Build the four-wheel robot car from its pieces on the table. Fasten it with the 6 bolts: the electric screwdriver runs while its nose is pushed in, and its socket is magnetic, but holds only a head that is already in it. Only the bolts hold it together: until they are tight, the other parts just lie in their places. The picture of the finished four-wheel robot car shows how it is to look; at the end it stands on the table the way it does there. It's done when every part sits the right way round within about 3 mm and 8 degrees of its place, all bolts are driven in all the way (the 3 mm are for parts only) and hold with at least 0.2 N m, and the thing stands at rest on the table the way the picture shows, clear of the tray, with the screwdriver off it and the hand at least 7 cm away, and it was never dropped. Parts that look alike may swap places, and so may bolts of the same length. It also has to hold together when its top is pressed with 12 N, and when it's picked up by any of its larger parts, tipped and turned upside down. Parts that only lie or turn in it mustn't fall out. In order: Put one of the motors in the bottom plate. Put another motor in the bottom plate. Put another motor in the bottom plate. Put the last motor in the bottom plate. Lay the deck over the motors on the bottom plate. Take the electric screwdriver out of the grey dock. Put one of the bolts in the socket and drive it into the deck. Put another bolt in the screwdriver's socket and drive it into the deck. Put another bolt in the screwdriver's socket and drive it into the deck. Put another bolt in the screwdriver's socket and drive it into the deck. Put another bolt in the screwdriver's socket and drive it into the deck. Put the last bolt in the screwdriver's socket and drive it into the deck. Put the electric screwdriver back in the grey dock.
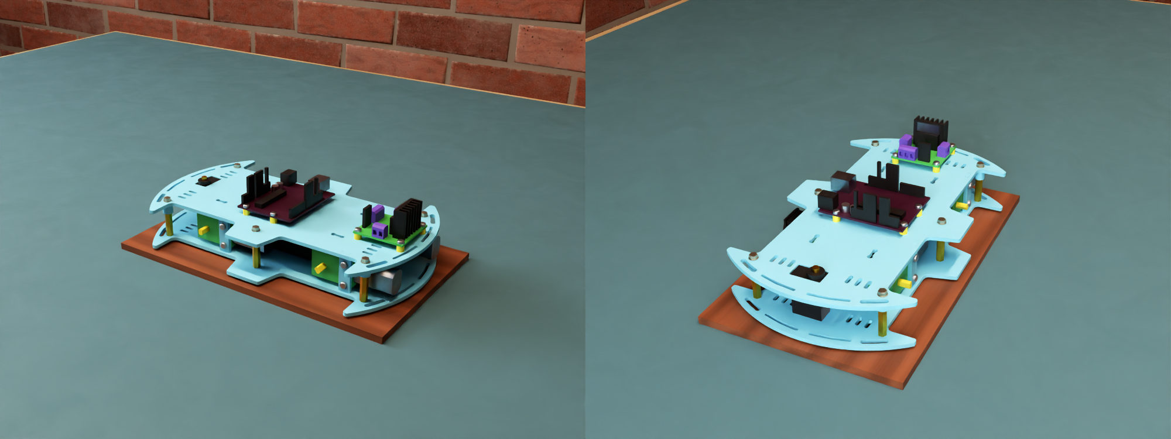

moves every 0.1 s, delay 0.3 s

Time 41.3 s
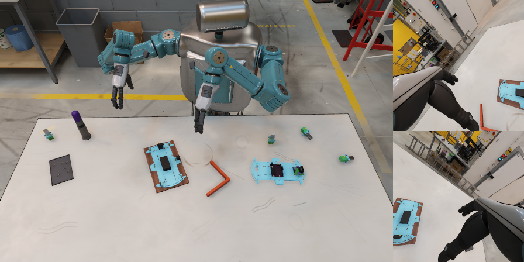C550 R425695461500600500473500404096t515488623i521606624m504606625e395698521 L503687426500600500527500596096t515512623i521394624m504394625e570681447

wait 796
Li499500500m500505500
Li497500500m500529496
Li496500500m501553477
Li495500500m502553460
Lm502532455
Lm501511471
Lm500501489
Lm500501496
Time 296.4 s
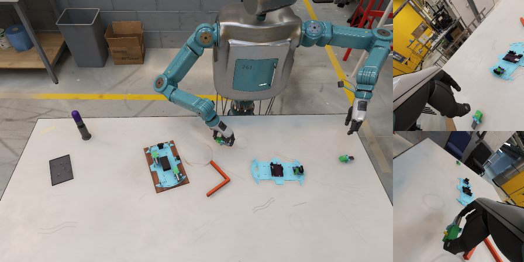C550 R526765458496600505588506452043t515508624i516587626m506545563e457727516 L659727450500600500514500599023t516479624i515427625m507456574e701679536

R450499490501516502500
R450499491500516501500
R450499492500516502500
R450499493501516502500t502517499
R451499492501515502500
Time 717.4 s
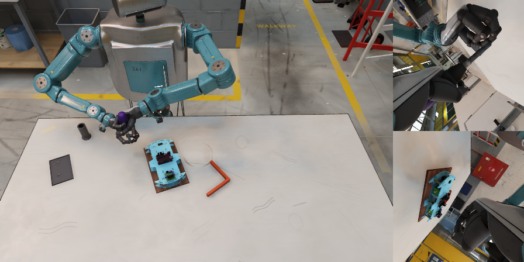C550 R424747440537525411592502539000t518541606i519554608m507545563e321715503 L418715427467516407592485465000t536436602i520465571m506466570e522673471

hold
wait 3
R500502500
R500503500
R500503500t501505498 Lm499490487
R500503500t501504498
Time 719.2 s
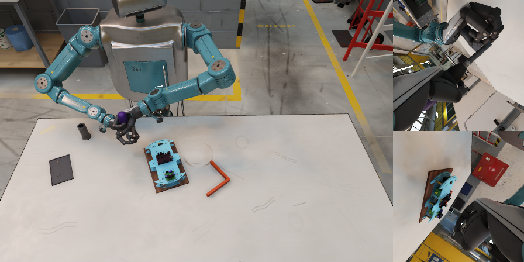C550 R424748440537525411592502539000t518542605i519553607m507545563e321716504 L418714427467516407592485465000t536436602i519465571m506466570e522672471

hold
hold
hold
hold
hold
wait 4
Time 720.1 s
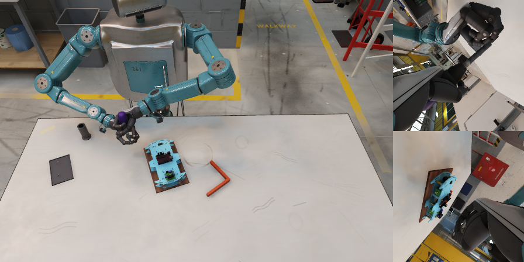C550 R424748440537525411592502539000t518542605i519553607m507545563e321716504 L418714427467516407592485465000t536436602i519465571m506466570e522672471

hold
hold
hold
hold
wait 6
Li503488485
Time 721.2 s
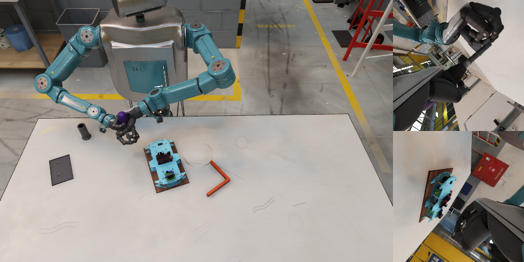C550 R424748440537525411592502539000t518542605i519553607m507545563e321716504 L418714427467516407592485465000t536436602i519465571m506466570e522672471

hold
hold
Lm500491486
hold
Li502489484
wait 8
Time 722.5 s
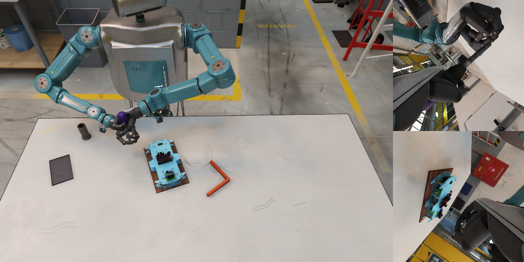C550 R424748440537525411592502539000t518542605i519553607m507545563e321716504 L418714427467516407592485465000t536436602i520465572m506466570e522672471

hold
hold
hold
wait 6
Lm499491486
hold
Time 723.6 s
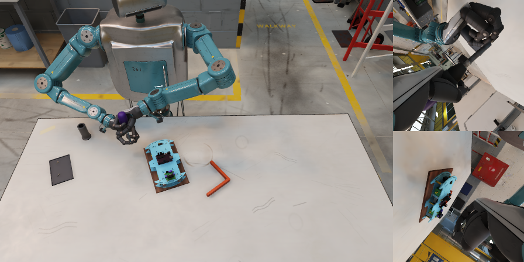C550 R424748440537525411592502539000t518542605i519553607m507545563e321716504 L418714427467516407592485465000t536436602i520465572m506466570e522672471

hold
hold
hold
Li502489483m500491487
hold
hold
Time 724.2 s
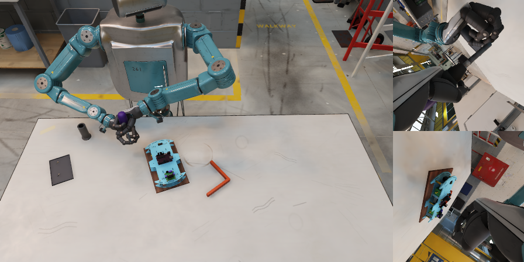C550 R424748440537525411592502539000t518542605i519553607m507545563e321716504 L418714427467516407592485465000t536436602i520465572m505466570e522672471

Lm501491487
Lt498498499
hold
hold
hold
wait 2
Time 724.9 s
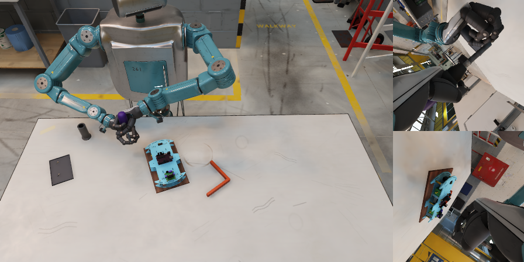C550 R424748440537525411592502539000t518542605i519553607m507545563e321716504 L418714427467516407592485465000t536437603i520465571m506466570e522672471

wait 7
Rt500502499i500498499m500500502
Rt500496500i499503500m500499507
Rt500493501i499506500m500500508
Rt500493501m500499505
Rm500500502 Lm500491487
Ri500502500m500500502
hold
Rt500498500i500502500m500500502
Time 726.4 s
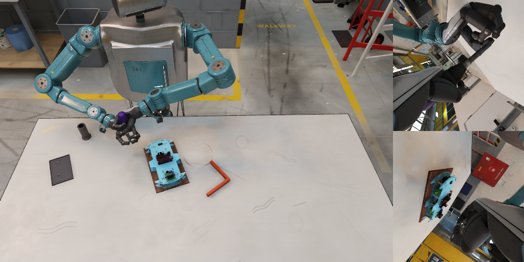C550 R424748440537525411592502539000t518536606i518558607m507544570e321716504 L418714427467516407592485465000t536437603i520465571m506466570e522672471

R499500503m500500502
R498500506
R496499511m500500502
R494499513501501500500
R492501504506505499500
R491504493512509497500 L501501501
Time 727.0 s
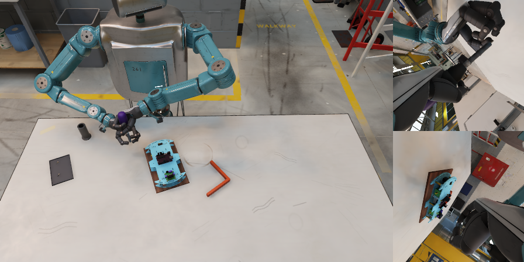C550 R423748441537525411592502539004t517533606i518561607m507544573e321716505 L418714427467516407592485465000t536437603i520465571m505466570e522672471

R491505486515511497500 L507508506501502500500i502488484
R490506485516511497500 L515517513501504500500
R490507485515512497500 L523524519500506500500
R489507485515512497500 L526529523500507500500
R489507487515512496500 L525532522501507500500
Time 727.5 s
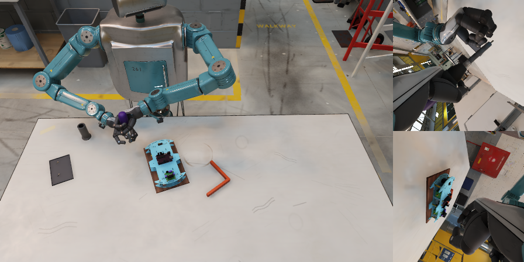C550 R419750442530535411595496531004t518533606i518561607m507544574e319715506 L418715428467516407592485464000t536437603i520465571m505466570e523674471

R488507487514513496500 L521532519501506499500
R488508489514513497500 L513528512e513526515
R487507490514513497500 L505523506500501500500e504521509
R487508492513513496500 L501514502
R487510493513514496500
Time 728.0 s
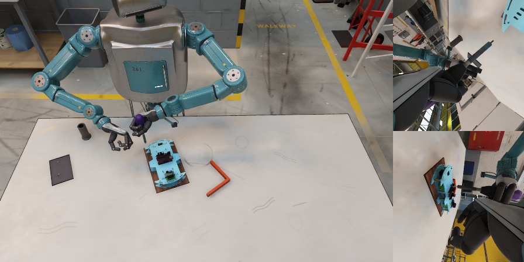C550 R413754435514558420599485507004t518533606i518561607m507544574e320713503 L430729439457516411588485454000t536437603i520465571m505466570e538690481

R487510495513514496500 L500500500
R486509495513514497500
R485509495512515497500
R485508495511515496500
R486509496511515496500
